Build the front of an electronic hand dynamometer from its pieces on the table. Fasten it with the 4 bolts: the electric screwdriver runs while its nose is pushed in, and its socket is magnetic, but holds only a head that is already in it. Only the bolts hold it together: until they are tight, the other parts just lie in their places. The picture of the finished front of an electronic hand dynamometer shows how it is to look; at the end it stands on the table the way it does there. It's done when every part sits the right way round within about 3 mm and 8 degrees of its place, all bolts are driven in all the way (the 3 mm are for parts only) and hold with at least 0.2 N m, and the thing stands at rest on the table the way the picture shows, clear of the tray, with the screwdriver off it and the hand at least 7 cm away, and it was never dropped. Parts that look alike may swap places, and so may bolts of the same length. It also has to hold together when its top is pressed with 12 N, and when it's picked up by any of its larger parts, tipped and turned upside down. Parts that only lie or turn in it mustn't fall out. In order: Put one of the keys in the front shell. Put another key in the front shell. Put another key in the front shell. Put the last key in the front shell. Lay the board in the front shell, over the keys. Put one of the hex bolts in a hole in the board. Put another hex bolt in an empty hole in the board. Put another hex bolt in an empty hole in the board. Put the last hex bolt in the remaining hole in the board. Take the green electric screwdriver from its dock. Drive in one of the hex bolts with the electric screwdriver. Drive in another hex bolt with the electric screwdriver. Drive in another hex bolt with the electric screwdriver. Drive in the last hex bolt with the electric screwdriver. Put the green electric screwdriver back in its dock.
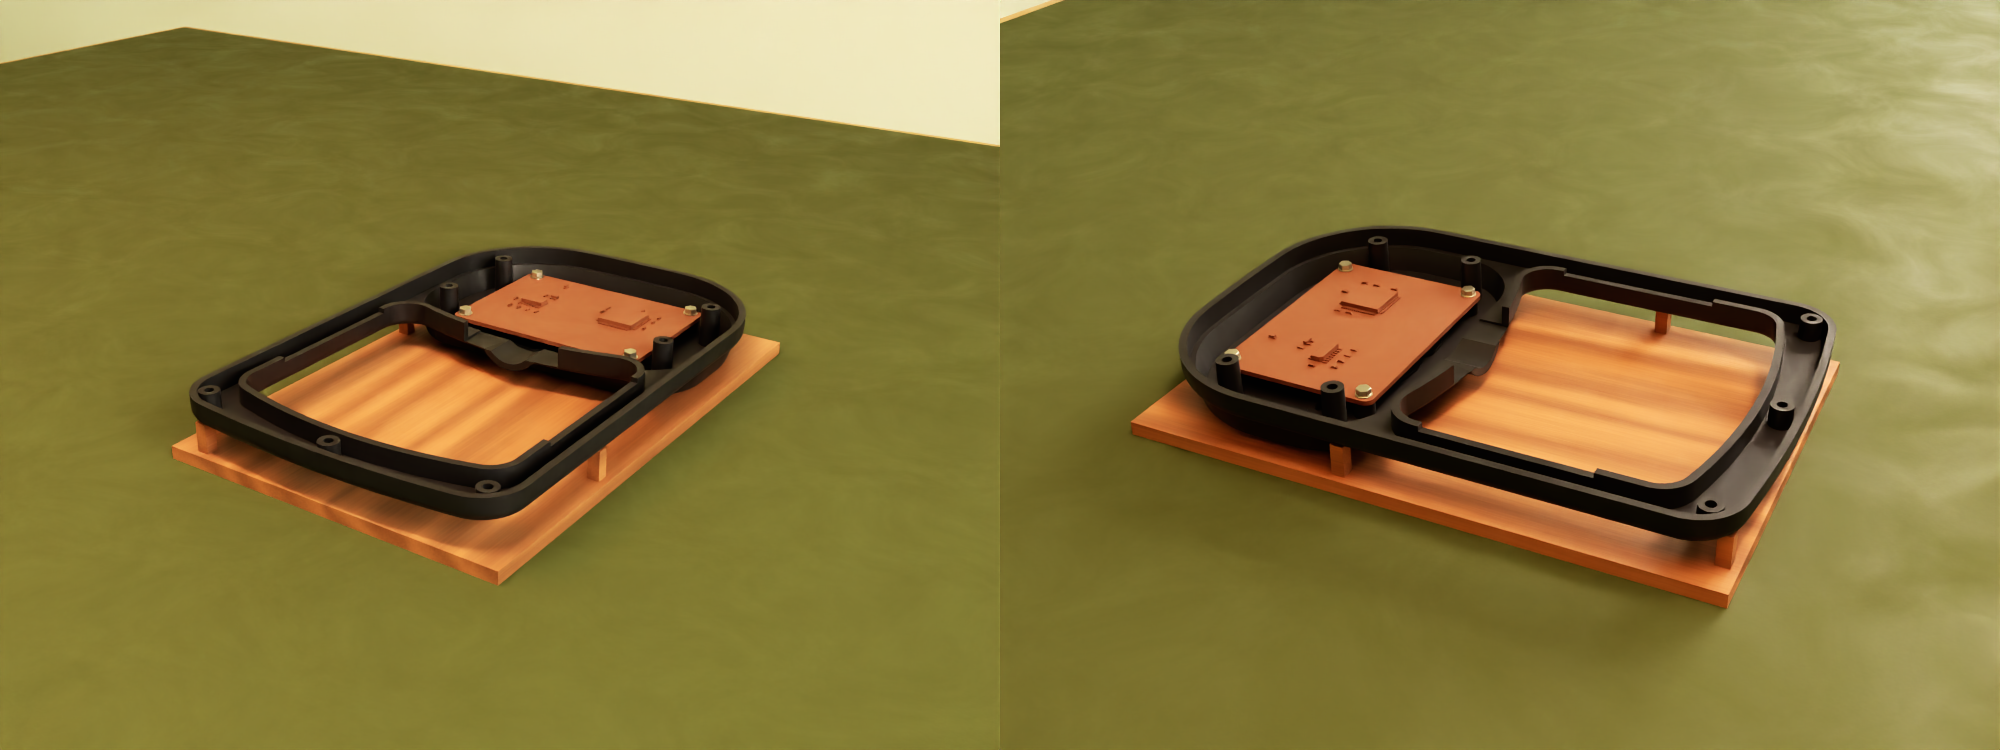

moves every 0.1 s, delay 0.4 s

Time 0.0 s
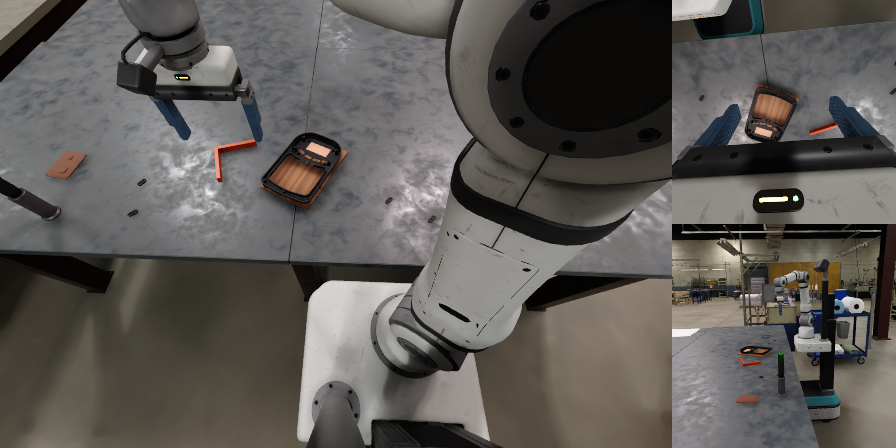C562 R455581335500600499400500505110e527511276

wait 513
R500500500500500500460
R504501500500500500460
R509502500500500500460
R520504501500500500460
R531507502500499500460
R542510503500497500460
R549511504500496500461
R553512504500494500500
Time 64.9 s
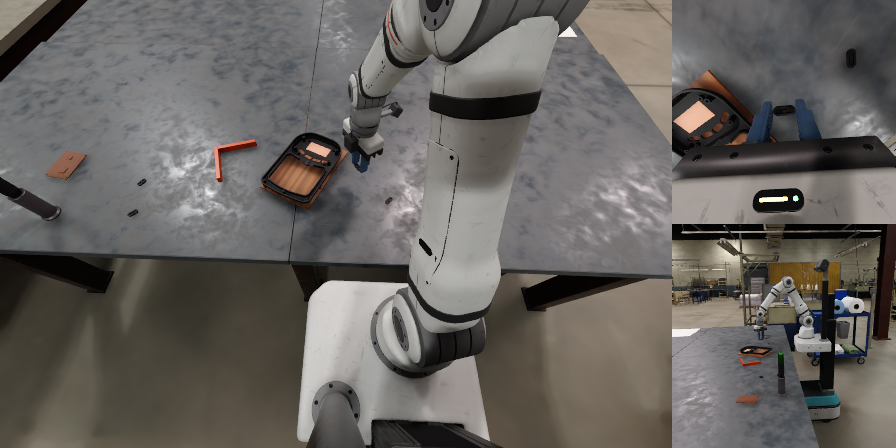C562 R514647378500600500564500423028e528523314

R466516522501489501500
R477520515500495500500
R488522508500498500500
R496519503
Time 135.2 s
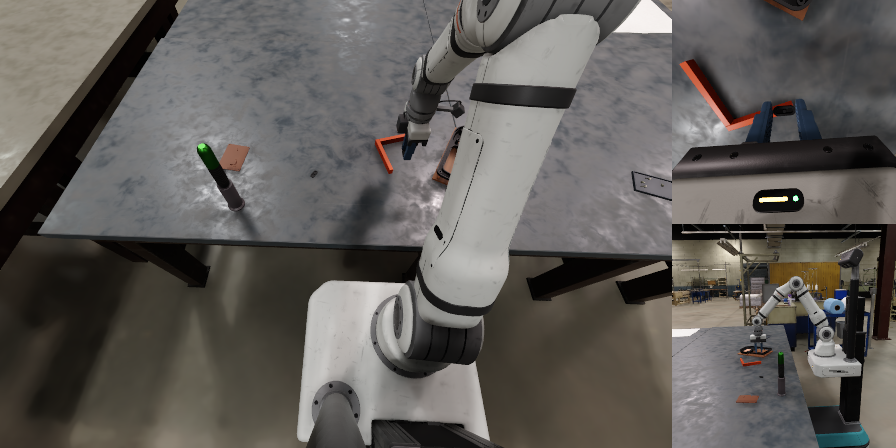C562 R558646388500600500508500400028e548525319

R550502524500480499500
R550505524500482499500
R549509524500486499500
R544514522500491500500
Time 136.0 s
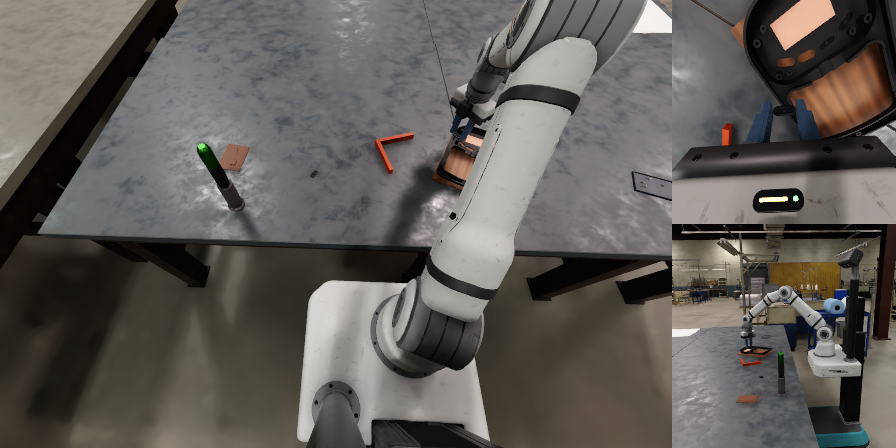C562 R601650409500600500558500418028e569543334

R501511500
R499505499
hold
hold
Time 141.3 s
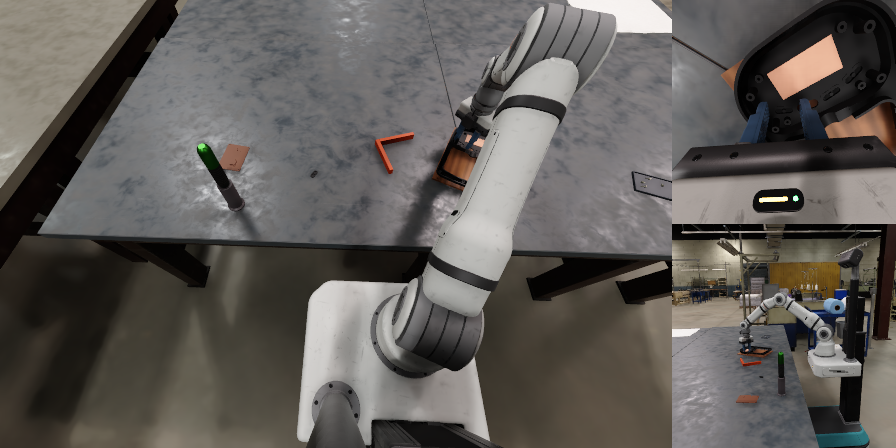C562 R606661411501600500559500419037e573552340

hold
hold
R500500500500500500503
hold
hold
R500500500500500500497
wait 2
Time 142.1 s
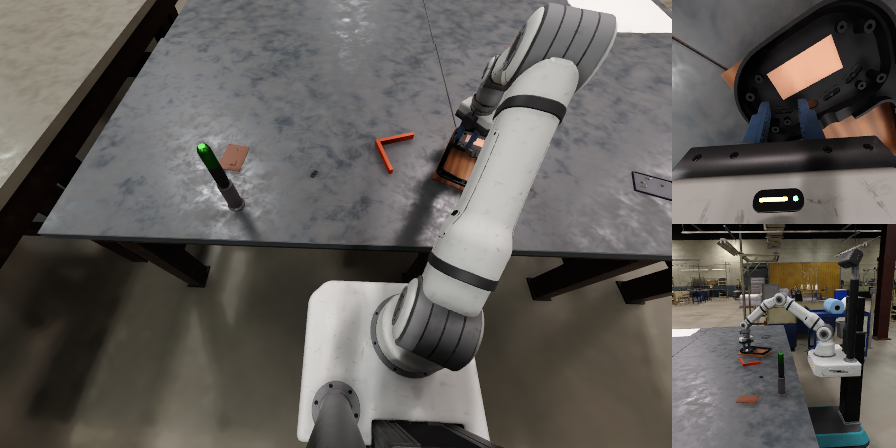C562 R606661411501600500559500419034e573552340

hold
hold
hold
hold
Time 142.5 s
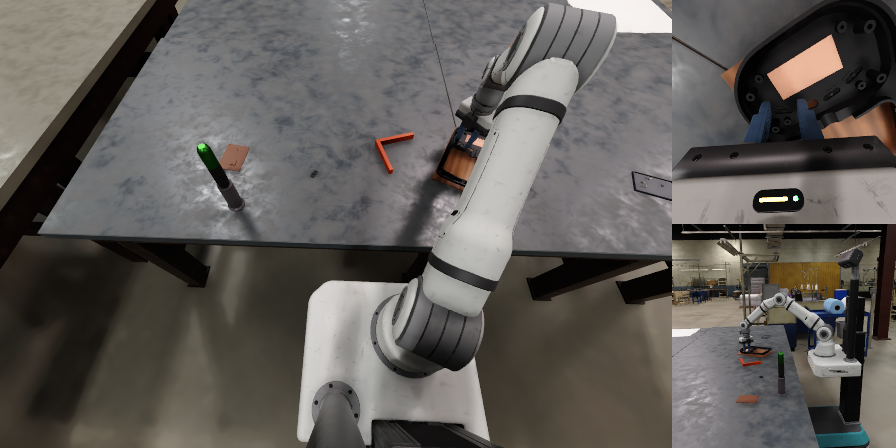C562 R606661411501600500559500419031e573552340

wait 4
R500498499
R500494499
R499487499
R494478499
R486472497500502500500
R471474492500505500500
R457480489500508500510
R449487488500511501500
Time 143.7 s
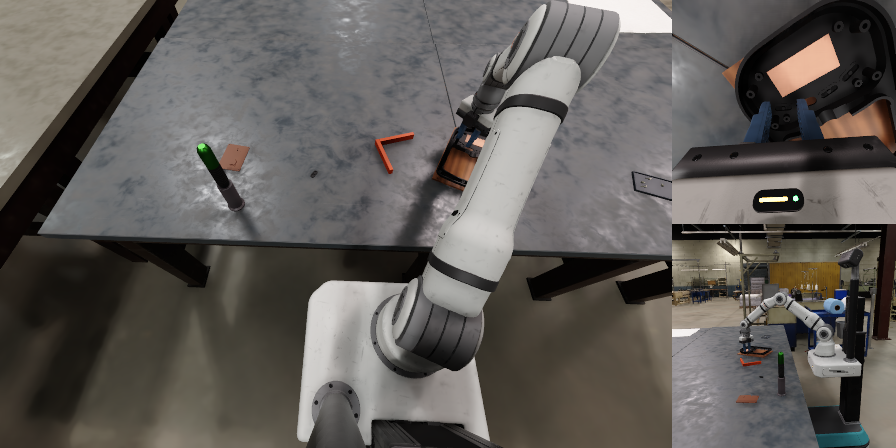C562 R605658411501600500559500419031e572549338

R448493487500514501500
R448497487500516501500
R448498487500517500500
R448499487500518500500
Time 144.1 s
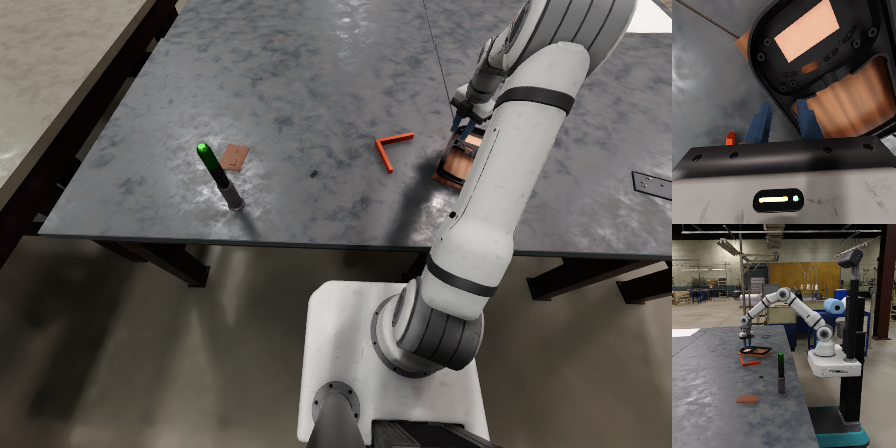C562 R589648407501600501550500413032e563539333

R448500486500519501500
R447500486500519501500
R448501487500518501500
R448500487500518501500
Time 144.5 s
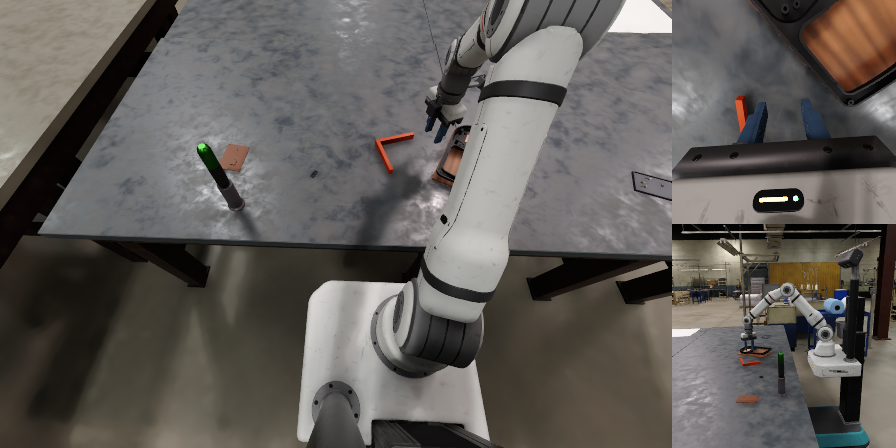C562 R570647403501600501530500405041e552533328

R449500487499518501500
R448499487500518501500
R448500487500518501500
R448500486500519501500
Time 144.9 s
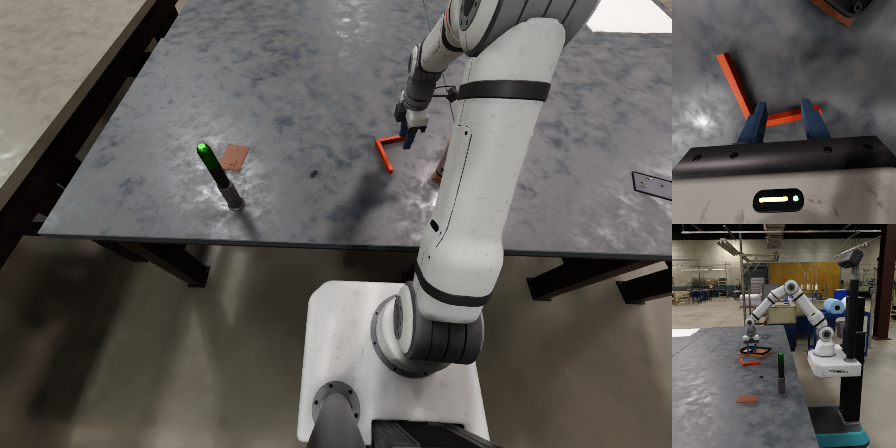C562 R548647397501600501503501400041e542529324

R448501487500519501500
R449503487500518501500
R449505487499517501500
R449507488499515501500
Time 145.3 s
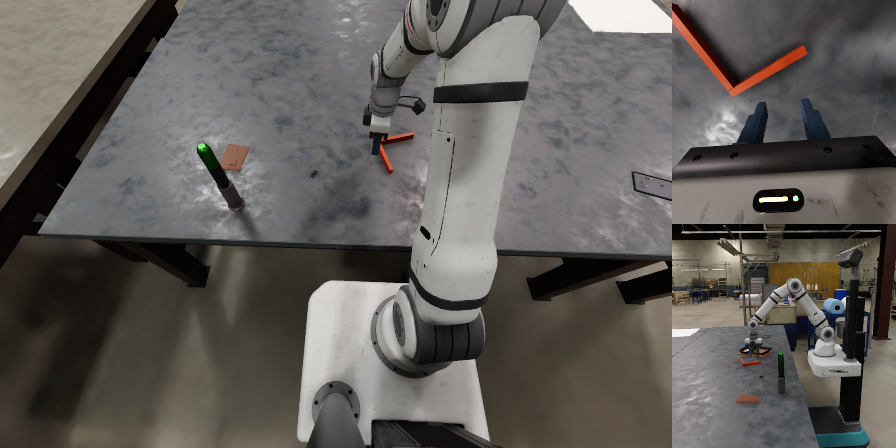C562 R526647392501600501477501403041e532527321

R451511488500512501500
R456516489500508500500
R464520490500504500500
R476522494500502501500
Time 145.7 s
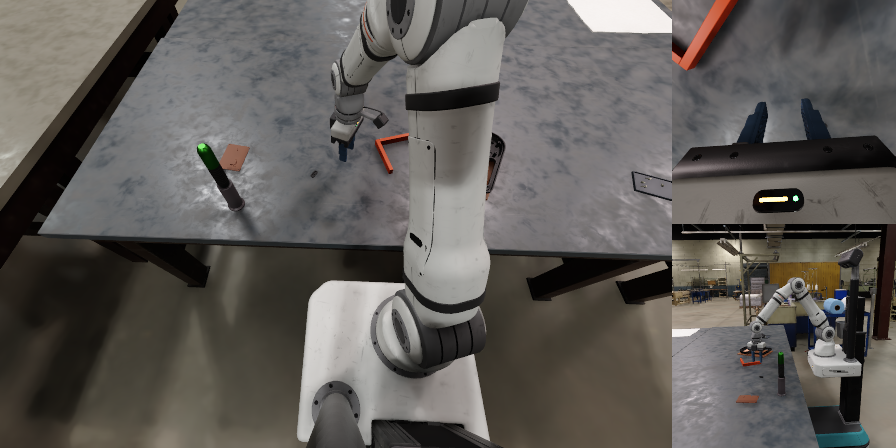C562 R504649386500600500453500412041e523528320

R487521497
R495516499
R498511500
hold
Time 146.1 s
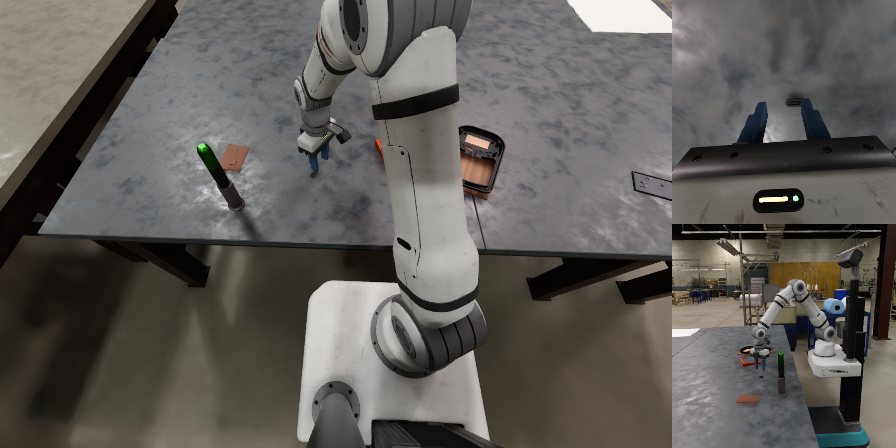C562 R487656382501600500444501417041e514532322

hold
hold
hold
hold
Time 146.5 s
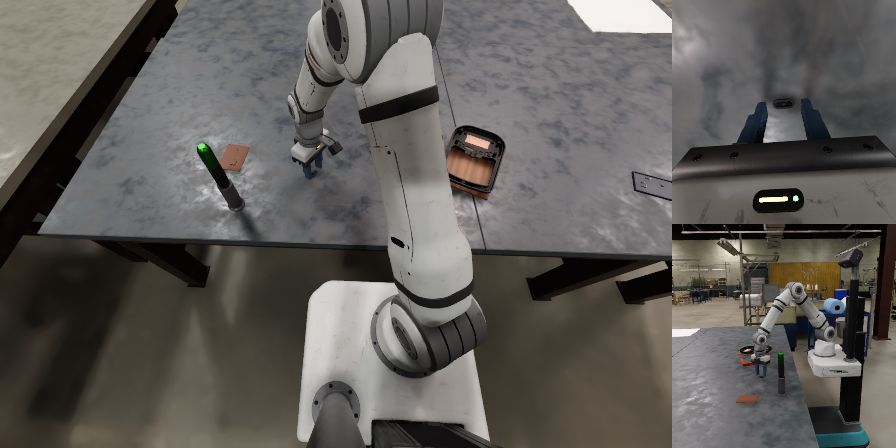C562 R485662382500600500443500418041e512534325

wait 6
R500500500
R499502501
R497503502
R497503502
R499503501
R500502500
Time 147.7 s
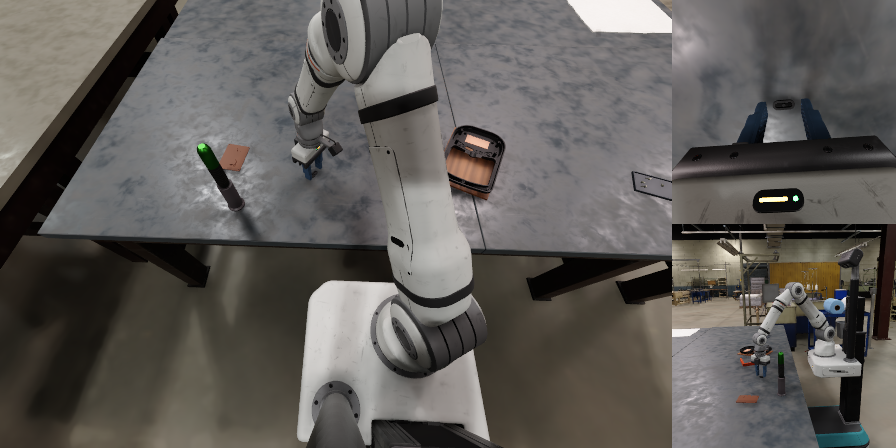C562 R485662382500600500443500417041e512535325

hold
R500500500500500500496
hold
hold
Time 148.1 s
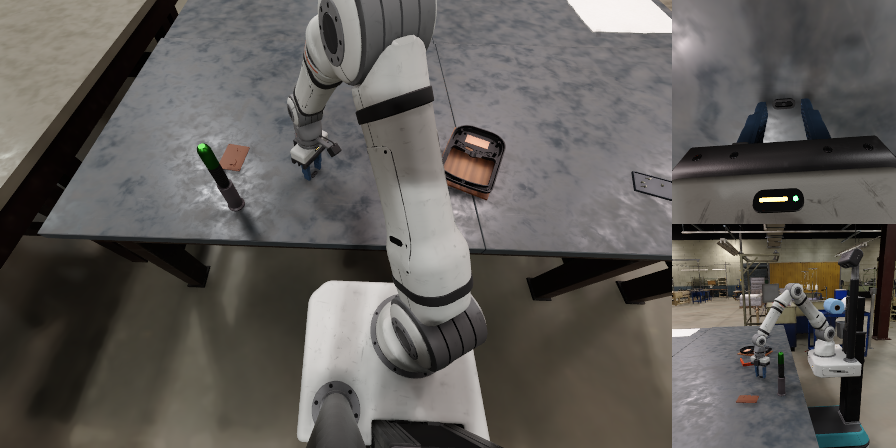C562 R484664383500600500443500417041e511536326

R500500499500500500496
hold
R500500500500500500496
hold
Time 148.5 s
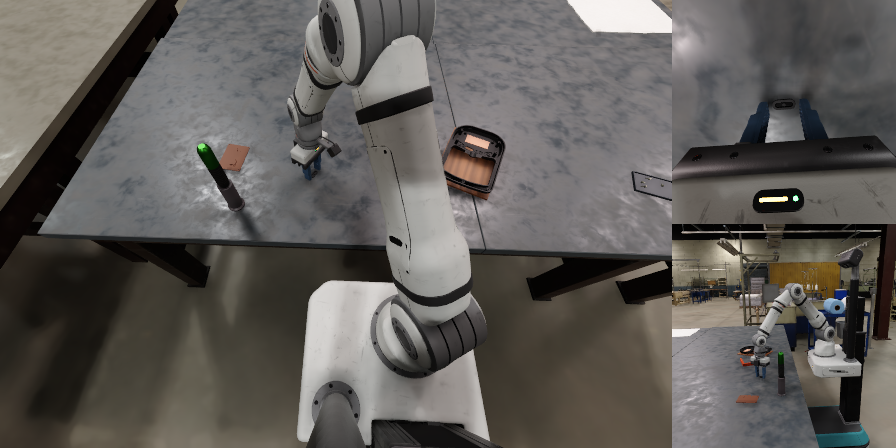C562 R484664383500600500443500417033e511536326

R500500500500500500496
hold
R500500500500500500496
hold
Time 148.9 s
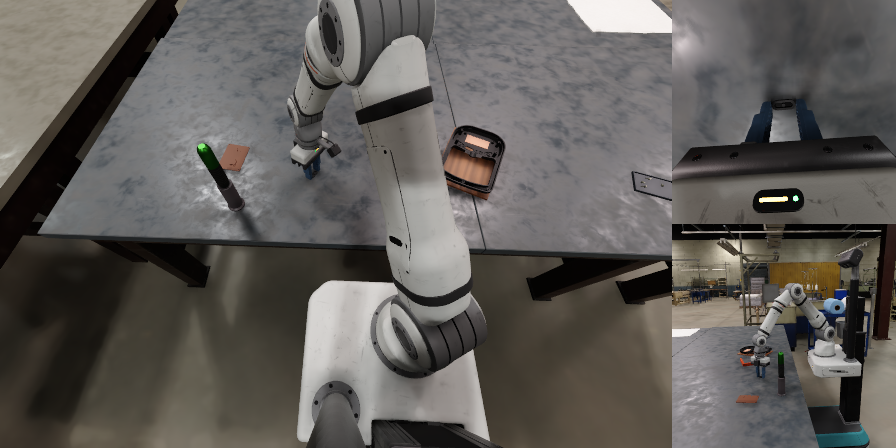C562 R484664383500600500443500417029e511536326

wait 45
R500496500
R501490500
R506481501500501500500
R513472503500502500500
R526470505500506500500
R539473507500510500500
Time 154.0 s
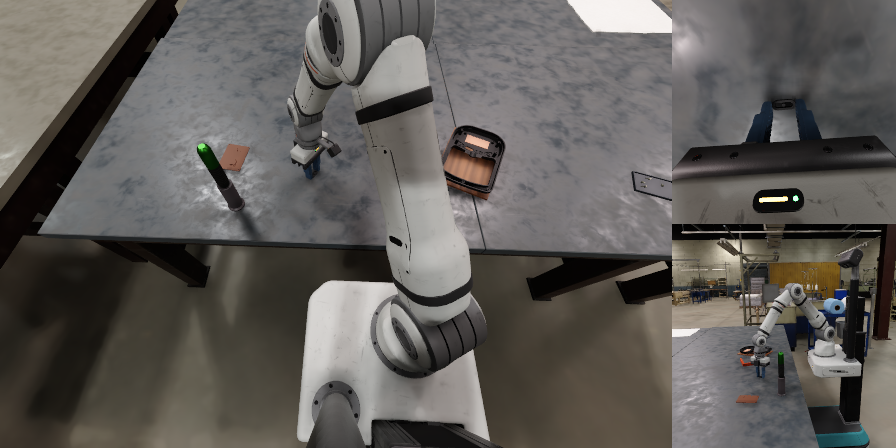C562 R484663382500600500443500417028e512535325

R548480509500514500500
R552487509500518499500
R554493510500521499500
R554496511500523499500
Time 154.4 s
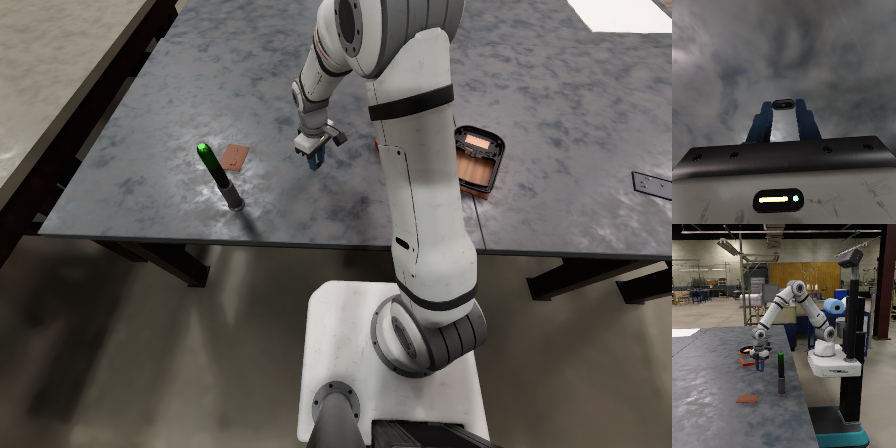C562 R492652384500600500439500421028e519529320

R555498511500524500500
R555499510500524500500
R555498510500524499500
R555498510500524499500
